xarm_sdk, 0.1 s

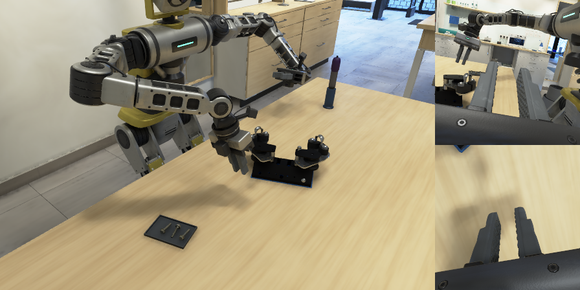R 478 -172 111, 19 24 -95, 98 -7 17, 18. L 299 312 205, 0 -96 26, -100 -1 -4, 24. Base. Camera 919 -796 638, -55 66 -51, 77 64 0
right.set_servo_cartesian([477.7, -172.5, 110.6, 169.8, -14.4, 88.2])
right.set_gripper_position(143)
left.set_servo_cartesian([299.3, 311.7, 204.5, -8.2, -74.5, 98.6])
left.set_gripper_position(184)
base.move(0.0, 0.0, 0.0)

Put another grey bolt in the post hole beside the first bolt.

right.set_servo_cartesian([461.0, -230.7, 103.0, 171.3, -2.3, 93.5])
left.set_servo_cartesian([299.3, 311.7, 204.8, -7.9, -74.5, 98.3])
